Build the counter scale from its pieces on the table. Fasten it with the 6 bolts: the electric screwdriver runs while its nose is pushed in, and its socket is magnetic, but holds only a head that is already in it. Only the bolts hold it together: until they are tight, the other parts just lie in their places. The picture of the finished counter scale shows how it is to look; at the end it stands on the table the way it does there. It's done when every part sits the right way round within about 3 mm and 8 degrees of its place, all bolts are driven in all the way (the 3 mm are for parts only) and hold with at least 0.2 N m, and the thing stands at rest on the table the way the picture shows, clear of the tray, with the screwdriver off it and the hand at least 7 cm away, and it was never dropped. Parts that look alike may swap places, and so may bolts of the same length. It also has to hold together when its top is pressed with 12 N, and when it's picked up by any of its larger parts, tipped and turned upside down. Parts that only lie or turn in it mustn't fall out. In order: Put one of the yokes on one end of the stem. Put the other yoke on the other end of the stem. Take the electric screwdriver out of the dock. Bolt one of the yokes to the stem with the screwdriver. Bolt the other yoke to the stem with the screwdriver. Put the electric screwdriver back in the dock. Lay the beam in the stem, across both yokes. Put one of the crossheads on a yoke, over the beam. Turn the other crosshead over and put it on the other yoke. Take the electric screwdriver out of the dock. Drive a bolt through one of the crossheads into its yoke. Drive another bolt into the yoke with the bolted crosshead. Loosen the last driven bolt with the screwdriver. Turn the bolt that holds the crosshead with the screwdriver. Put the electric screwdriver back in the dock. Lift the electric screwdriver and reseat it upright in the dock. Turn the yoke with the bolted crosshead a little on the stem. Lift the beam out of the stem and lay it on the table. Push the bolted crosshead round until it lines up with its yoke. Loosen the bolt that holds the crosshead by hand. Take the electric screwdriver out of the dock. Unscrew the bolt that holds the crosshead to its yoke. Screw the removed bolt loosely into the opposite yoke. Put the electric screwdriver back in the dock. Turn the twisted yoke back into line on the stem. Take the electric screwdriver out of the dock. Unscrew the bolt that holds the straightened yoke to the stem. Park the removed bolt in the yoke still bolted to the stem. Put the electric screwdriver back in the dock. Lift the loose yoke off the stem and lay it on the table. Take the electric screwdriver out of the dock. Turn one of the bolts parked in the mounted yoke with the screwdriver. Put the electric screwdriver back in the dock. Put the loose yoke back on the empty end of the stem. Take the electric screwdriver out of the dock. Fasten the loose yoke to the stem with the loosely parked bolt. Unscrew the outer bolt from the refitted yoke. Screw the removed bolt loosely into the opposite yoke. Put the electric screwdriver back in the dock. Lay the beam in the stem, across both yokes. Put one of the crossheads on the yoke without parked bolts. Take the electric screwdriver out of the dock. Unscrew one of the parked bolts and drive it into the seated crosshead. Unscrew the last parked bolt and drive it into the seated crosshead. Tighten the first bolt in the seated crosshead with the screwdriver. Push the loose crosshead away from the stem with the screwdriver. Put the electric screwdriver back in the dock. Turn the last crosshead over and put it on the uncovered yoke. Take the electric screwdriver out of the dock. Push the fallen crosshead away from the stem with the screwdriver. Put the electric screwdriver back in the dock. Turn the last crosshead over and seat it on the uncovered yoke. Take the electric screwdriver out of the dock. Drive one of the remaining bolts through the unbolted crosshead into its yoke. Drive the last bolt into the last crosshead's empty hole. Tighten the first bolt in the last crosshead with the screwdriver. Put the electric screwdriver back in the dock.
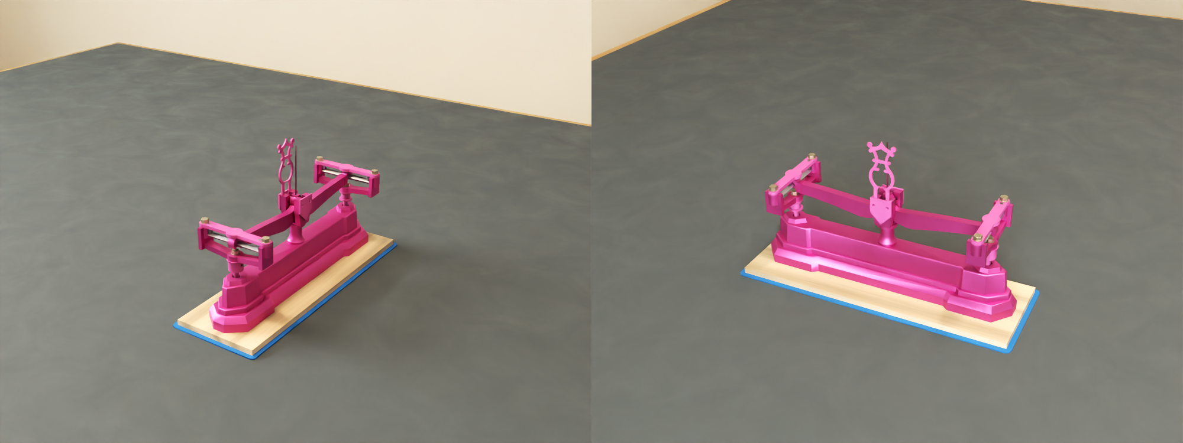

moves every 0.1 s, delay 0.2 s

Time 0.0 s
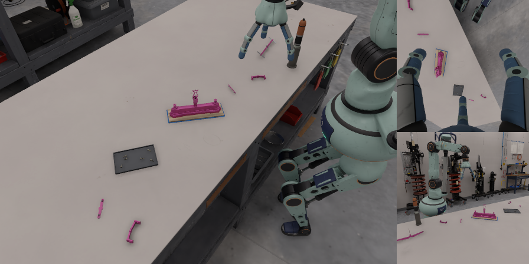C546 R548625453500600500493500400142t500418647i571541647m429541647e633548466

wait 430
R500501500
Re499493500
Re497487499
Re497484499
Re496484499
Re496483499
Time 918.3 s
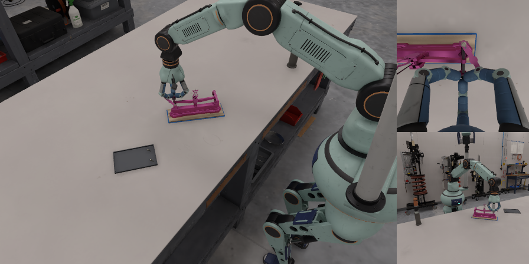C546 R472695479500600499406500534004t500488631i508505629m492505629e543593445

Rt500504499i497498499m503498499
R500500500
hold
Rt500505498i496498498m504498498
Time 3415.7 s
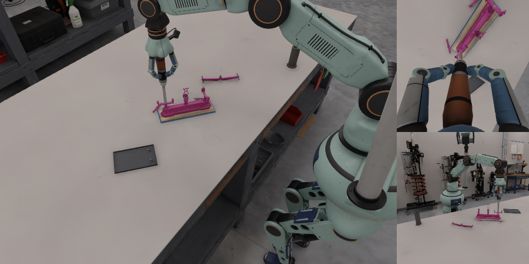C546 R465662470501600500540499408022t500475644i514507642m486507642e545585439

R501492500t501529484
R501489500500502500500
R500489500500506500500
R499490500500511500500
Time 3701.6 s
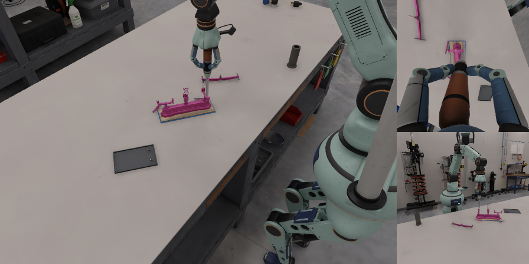C546 R505655475503600504478505403022t500475644i514507642m486507642e572555435

hold
hold
hold
hold
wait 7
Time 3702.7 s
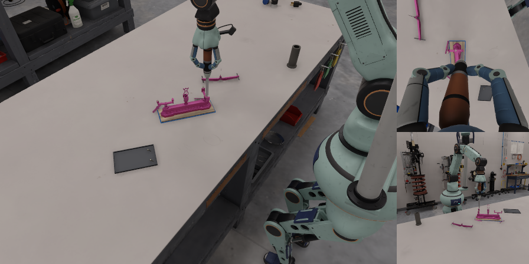C546 R505655475503600504478505403022t500475644i514507642m486507642e572555435

hold
hold
hold
hold
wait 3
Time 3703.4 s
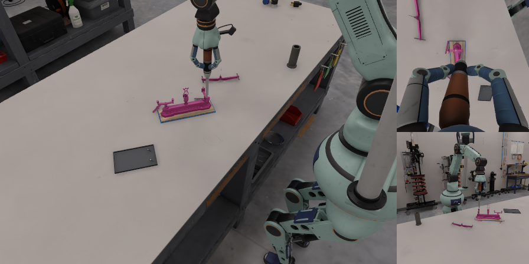C546 R505655475503600504478505403022t500475644i514507642m486507642e572555435

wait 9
Rm520483484
hold
hold
hold
hold
hold
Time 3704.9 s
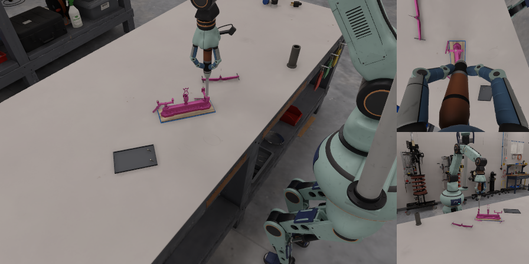C546 R505655475503600504478505403022t500475644i514507642m486507642e572555435

hold
hold
hold
hold
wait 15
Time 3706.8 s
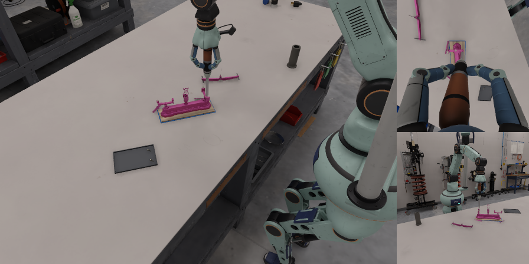C546 R505655475503600504478505403022t500475644i514507642m486507642e572555435

hold
hold
hold
hold
hold
hold
hold
hold
Rm520482484
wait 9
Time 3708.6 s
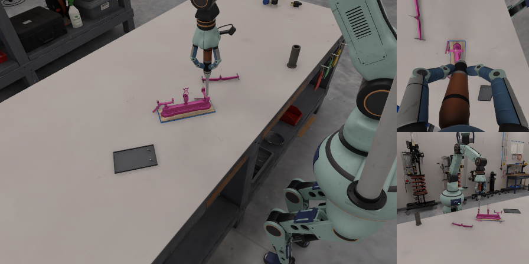C546 R505655475503600504478505403022t500475644i514507642m486507642e572555435

hold
hold
hold
hold
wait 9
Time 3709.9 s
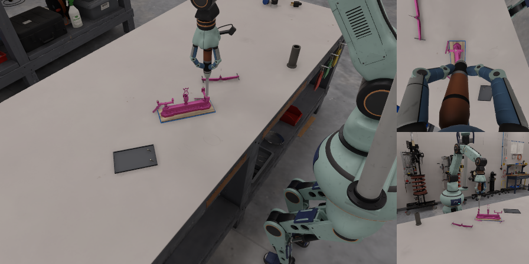C546 R505655475503600504478505403022t500475644i514507642m486507642e572555435

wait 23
Rm520483483
hold
hold
hold
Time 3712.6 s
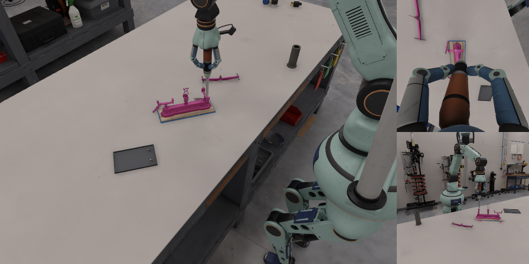C546 R505655475503600504478505403022t500475644i514507642m486507642e572555435

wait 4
R500499500
R500498500
R501497500
R502497501
R503499502
R502501501
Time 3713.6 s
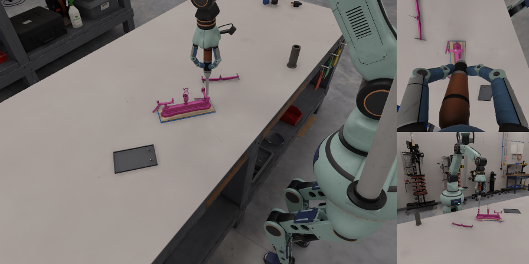C546 R505655475503600504478505403022t500475644i514507642m486507642e572554435

R500502500
R500502500
R500502500
R500502500
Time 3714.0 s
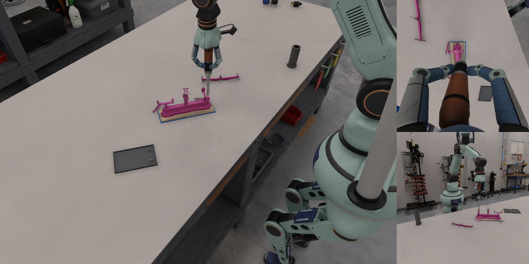C546 R505656476503600504478505403022t500475644i514507642m486507642e572555436

R500502500
R500499500
Rt500528484
hold
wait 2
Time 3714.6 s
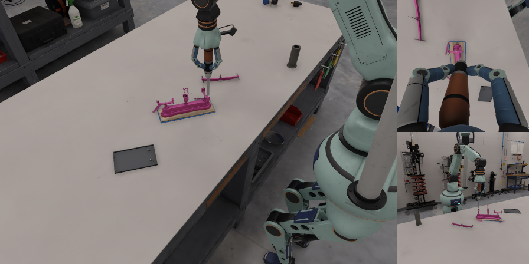C546 R505656476503600504478505403022t500475644i514507642m486507642e572555436

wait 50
Rm520482484
Rt500529484
hold
hold
hold
hold
hold
hold
hold
hold
hold
hold
hold
hold
hold
hold
hold
R500498499
hold
R500498499
hold
R500500500
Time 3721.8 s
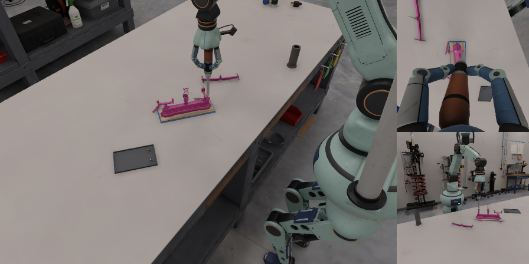C546 R505656475503600504478505403022t500475644i514507642m486507642e572555435

R500502500
R501503500
R501502499
R500499500t500528484
